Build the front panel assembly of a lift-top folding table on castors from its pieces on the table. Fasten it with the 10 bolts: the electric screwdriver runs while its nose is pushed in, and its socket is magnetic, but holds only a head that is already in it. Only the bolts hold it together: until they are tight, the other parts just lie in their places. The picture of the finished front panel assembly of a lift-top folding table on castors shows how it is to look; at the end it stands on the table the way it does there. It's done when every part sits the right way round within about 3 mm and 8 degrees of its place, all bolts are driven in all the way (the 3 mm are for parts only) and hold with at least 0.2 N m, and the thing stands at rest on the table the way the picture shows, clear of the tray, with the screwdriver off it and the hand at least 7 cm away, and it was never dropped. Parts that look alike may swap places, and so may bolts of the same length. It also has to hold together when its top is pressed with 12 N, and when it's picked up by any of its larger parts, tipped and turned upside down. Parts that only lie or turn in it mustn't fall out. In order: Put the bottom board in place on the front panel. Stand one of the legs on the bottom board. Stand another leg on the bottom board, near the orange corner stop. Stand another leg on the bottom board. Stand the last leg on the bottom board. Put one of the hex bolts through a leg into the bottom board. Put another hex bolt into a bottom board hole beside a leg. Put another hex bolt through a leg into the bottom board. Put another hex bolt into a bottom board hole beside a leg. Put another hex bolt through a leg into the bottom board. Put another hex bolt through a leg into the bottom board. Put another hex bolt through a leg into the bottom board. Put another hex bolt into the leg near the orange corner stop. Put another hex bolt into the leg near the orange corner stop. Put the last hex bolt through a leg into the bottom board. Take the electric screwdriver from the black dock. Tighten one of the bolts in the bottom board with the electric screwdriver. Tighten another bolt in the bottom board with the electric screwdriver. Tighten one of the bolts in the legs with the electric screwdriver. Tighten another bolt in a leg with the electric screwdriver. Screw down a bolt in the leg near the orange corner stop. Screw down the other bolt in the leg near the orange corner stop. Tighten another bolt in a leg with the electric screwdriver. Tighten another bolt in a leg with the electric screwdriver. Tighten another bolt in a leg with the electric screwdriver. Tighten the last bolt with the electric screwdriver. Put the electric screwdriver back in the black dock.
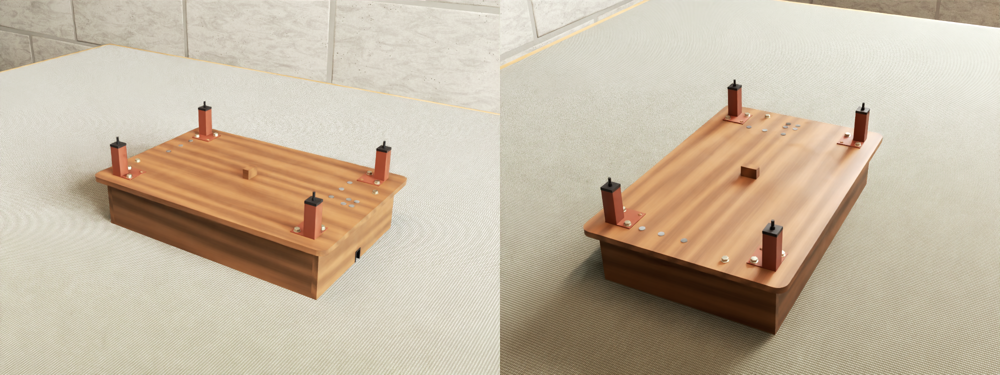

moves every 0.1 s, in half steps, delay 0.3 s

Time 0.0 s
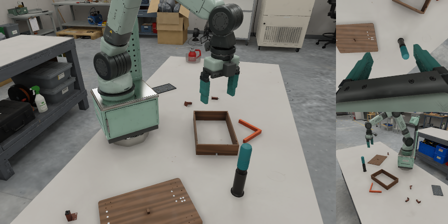C531 R540583411500600499588500547094e477496454

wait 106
R501504506500498500500
R503512519500492500500
R504522537500484500460
R505534556500474500460
R507542568500470500460
R509550581500464500460
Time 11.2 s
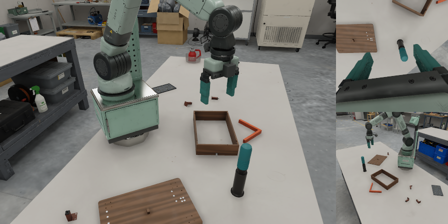C531 R540586415500600500585500553094e477495455

R511554585500462500460
R510556587500462500470
R510556587500462500500
R510556589500462500500
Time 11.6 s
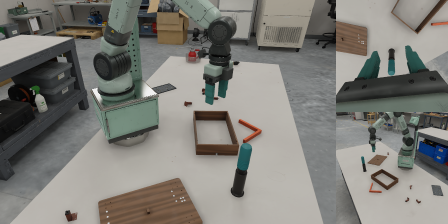C531 R543597432500600499568501573045e479495459

R510554589500462500500
R510554589500462500500
R511550585502464500500
R509548581502466500500
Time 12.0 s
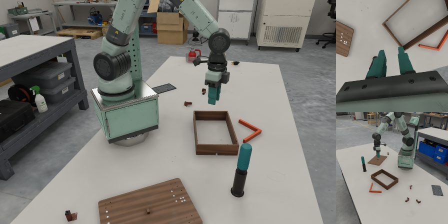C531 R545610452500600499544501590030e485497462

R509542570500470498500
R508536562500474498500
R506530552500478500500
R504522539500482500500
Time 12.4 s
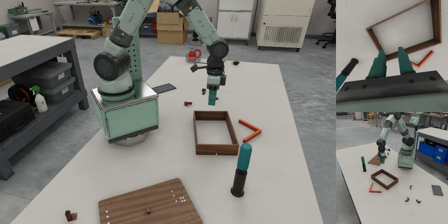C531 R547620469500600499519501598030e493501466

R504516527500488500500
R502508512
hold
hold
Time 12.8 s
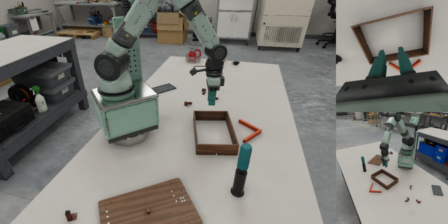C531 R548626479500600499505501600030e498504469

hold
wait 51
R495500493500496500500
R485504477500488500500
R475508457500478500500
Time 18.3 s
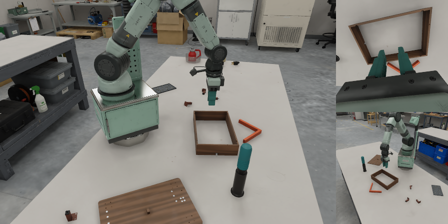C531 R548626479500600499505501600030e498504469

R464512437500468500500
R454516424500460500500
R447518416500456500500
R443518412500454500500
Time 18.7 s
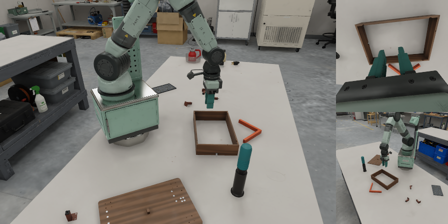C531 R543628470501600499489501599030e495503463

R442518407500452500500
R444518408500452500500
R444520406500452502500
R444520406498452500500
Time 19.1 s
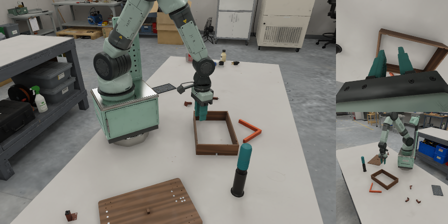C531 R531632451501600500455501589030e489503450

R444518408498450500500
R444518408500450500500
R444518406500452500500
R444518406500452500500
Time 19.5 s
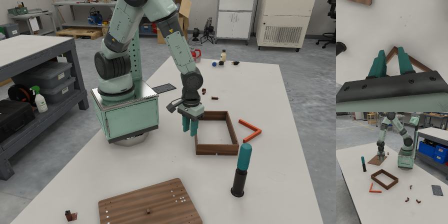C531 R518636430501600500425501567030e480505435

R444518408498452502500
R442518407498452500500
R444518410500452500500
R444520408500452500500
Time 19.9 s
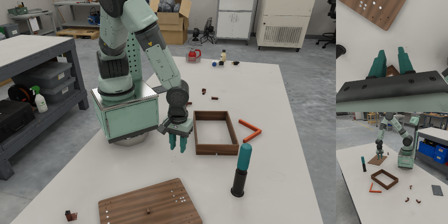C531 R506640409501600500406501535030e466510420

R446520408498452500500
R444520408498452500500
R447520414500454502500
R457524428500462502500
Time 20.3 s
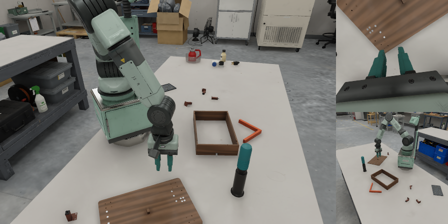C531 R493644389501600500400501499030e450519408

R466532446500472500500
R476536462498480500500
R487536478498488500500
R497526491
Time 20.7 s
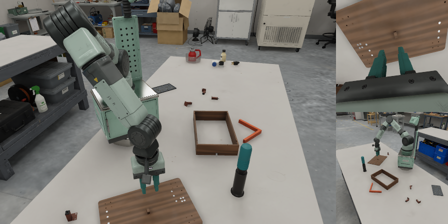C531 R484649375500600501404500473030e440526402

R500512498
hold
hold
hold
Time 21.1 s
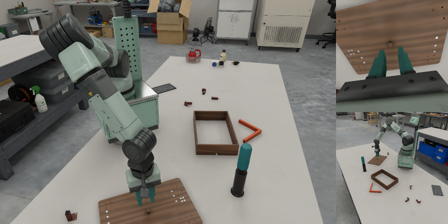C531 R482655370500600500406500465030e438534398

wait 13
R502510500
R504526501
R504536501
R504538499
R502534498
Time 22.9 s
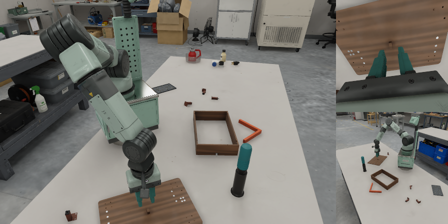C531 R482656370500600500406500466030e439534398

R502530500
R500526500
R498520500
R500512500
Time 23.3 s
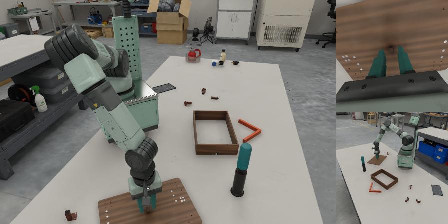C531 R483665370500600500406500466030e442541395

hold
hold
R500498500500500500470
hold
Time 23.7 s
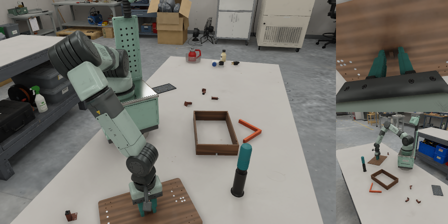C531 R483669370500600500406500466030e443543394

hold
hold
hold
hold
hold
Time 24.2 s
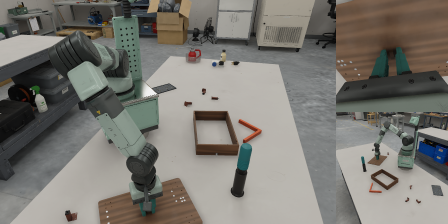C531 R483668370500600500406500466008e443542394

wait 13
R500490500
R502472500
R505448505500504500500
R512428516500508500500
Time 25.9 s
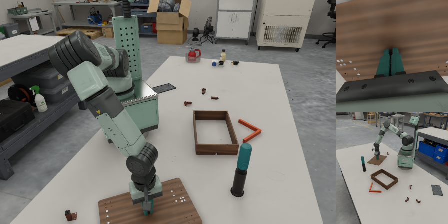C531 R483668370500600500406500466008e443542394

R523426534500518500500
R537446557500528500500
R547464574500536500500
R550482581500542500500
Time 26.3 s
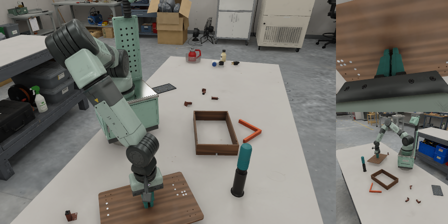C531 R485656373500600500405500470008e442531400

R554492582500544500500
R553492584500542500500
R552492581500542502500
R552492581500542502500
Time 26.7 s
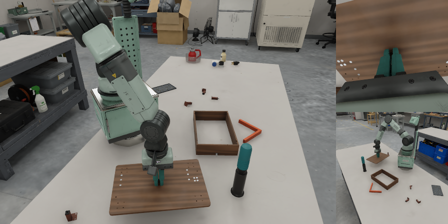C531 R495650389501600499400501499008e457521408

R552492581498542500500
R553494584498544500500
R554494582500542502500
R553492584500542502500
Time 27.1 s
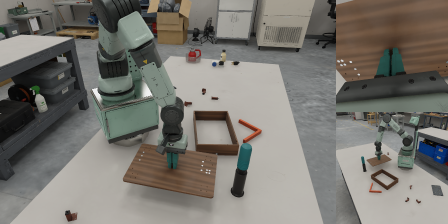C531 R507648407500600498405500532008e475515419

R555492584500542500500
R555494584500542500500
R554494582500542500500
R554492582500544500500
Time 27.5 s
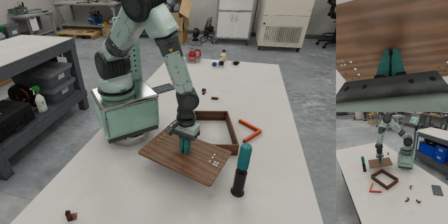C531 R519647426499600498421500561008e490513433

R552492581500544500500
R552492581500542502500
R552494581500540502500
R553494586500542500500
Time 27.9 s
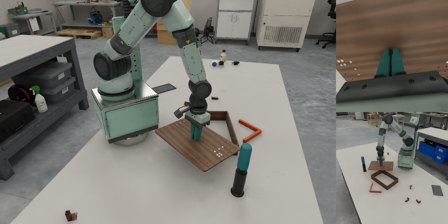C531 R531646444498600498446500584008e500512447

R553494584500542500500
R550496577500538502500
R545504570500536500500
R536512554500528500500
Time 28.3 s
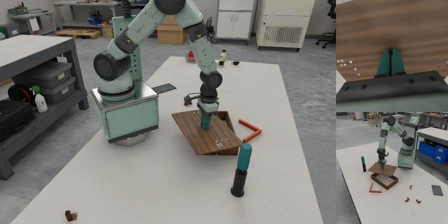C531 R542644462496600498476501597008e507514461

R524518538502518500500
R513520520502510500500
R505518507
R504510503
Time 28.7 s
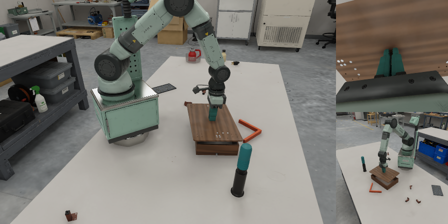C531 R552646476495600499501501600008e513519470

hold
R500500500
hold
R500498500500502500500
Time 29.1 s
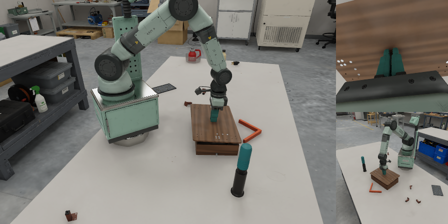C531 R553650478495600500504500600008e515521470

hold
hold
hold
hold
hold
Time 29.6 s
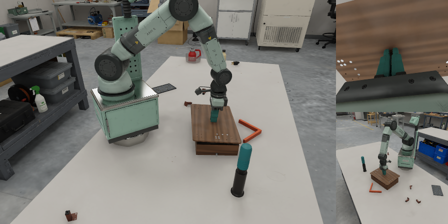C531 R553650478495600500505500600008e515521470

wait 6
R500502500
R500506500
R500510500
R500514500
R500514500498500500500
R502510500
R504506501
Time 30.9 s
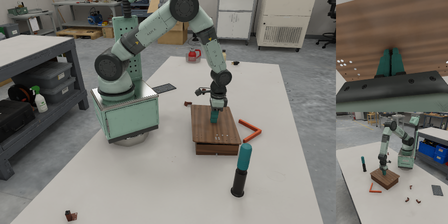C531 R553651478495600500505500600008e516522471

R504502501
R506500501
R506498499
R506498499
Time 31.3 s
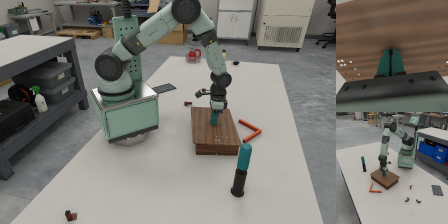C531 R553654478495600499505501600008e518524472

R504500501500500498500
R502502500501500496500
R502502500501500496500
R502502500499500496500
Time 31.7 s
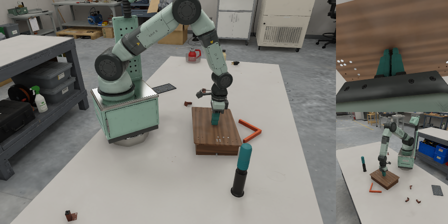C531 R555654478495600500505501600008e518524471

R500502500499500496500
R500502500501500496500
R498502500
R498502500500500498500
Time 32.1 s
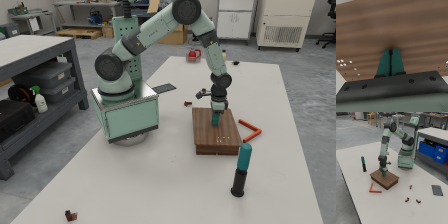C531 R555655478498600499505501600008e518524472

R500502500
hold
hold
R500500500
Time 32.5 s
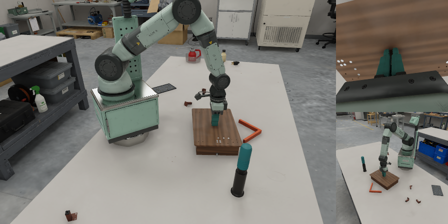C531 R555655478500600500505500600008e518524472

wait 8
R500500500500500500521
hold
hold
hold
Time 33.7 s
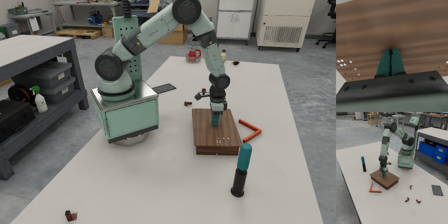C531 R555656478500600500505500600008e518524472

R500494500
R500482500
R498468500
R500460500
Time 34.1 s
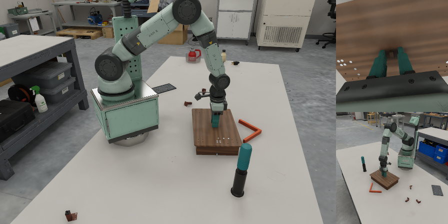C531 R555655478500600500505500600029e518524472

R500460500
R500468500
R500480500
R500492500
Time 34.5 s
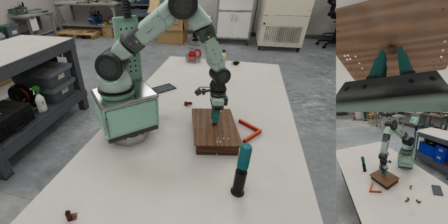C531 R555647478500600500505500600029e513518472

R500498500
hold
hold
hold
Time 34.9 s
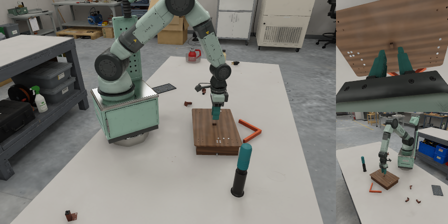C531 R555645478500600500505500600029e512517471

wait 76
R499496504500496498500
R498490512500484498500
R498486526501466496500
R497492542502448490500
R495500556502432488500
R493506566504420487500
R492510572508414487500
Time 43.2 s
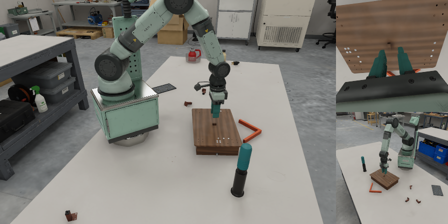C531 R554642482503600500486500599029e510515472

R490508573510412489500
R488508575511412492500
R488508575515412492500
R486508573515414494500
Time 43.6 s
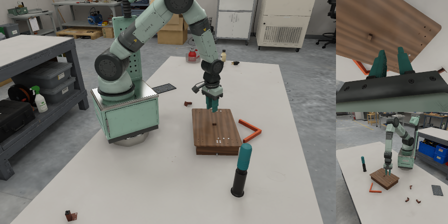C531 R553644497510599509431501572029e511516471

R484510574515410496500
R484510572516410501500
R482510572515410505500
R481510570515410505500
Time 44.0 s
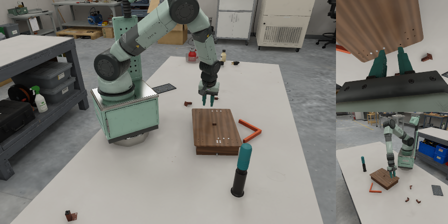C531 R550646514504597524401501513029e517526460

R481508566515412507500
R483508566513412510500
R481510566510410512500
R480510560508412513500
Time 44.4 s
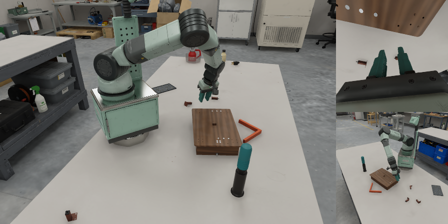C531 R546648529482594530415500447029e526547455

R482508560506412513500
R484506558504412515500
R485508556500412514500
R485508554498414514500
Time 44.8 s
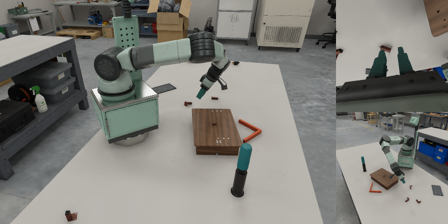C531 R542650544456588515468500405029e534564473

R488510551496420513500
R491514543494430511500
R491522529495444507500
R489530516495458503500
